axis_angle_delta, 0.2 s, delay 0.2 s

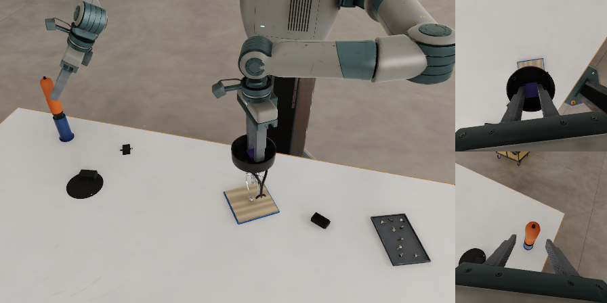R 436 -629 955, 20 -53 -82, -94 -34 0, 76. L 562 5 955, 1 3 -100, -83 -56 -2, 33. Base. Camera 1274 125 1626, -71 -19 -68, -26 97 -1

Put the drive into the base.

right position: 0.0 0.0 0.0
left position: 0.0 0.0 -0.4; rotation: -0.93 0.36 0.00 1.8; gripper: 2.3
base: 0.0 0.0 0.0
